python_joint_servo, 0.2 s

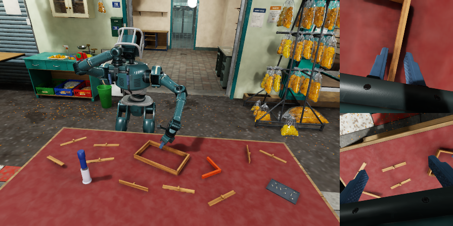R joints 112 13 -69 92 -65 113 -91, 353 -8 1156, 0 0 -100, 0 100 0, 110. L joints 85 41 -113 52 -51 75 -114, 537 317 785, -16 -39 -91, -91 41 -1, 30. Torso joints 339. Base. Camera 1646 427 1625, -88 -5 -47, -8 100 3
right.servo_j([1.961, 0.221, -1.199, 1.613, -1.134, 1.979, -1.583])
right.gripper.move(0.110)
left.servo_j([1.487, 0.721, -1.976, 0.906, -0.889, 1.313, -1.984])
left.gripper.move(0.030)
torso.move(0.339)
base.move(0.000, 0.000, 0.000)

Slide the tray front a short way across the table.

right.servo_j([1.962, 0.220, -1.198, 1.611, -1.134, 1.980, -1.584])
left.servo_j([1.477, 0.716, -1.976, 0.897, -0.887, 1.306, -1.990])
